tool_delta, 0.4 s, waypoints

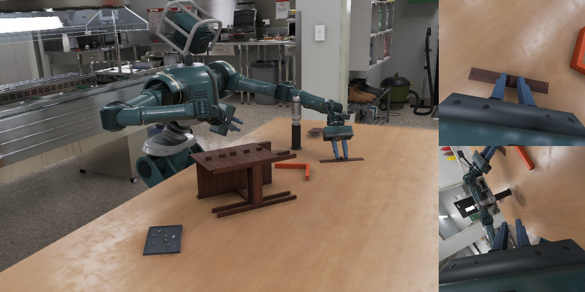R 47 415 1598, 58 46 68, -39 88 -27, 17. L 452 576 1663, 3 79 -61, -100 0 -4, 24. Base. Camera 595, -2 29 96, 100 5 0

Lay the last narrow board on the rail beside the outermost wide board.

L500501500500500500476 B500500500
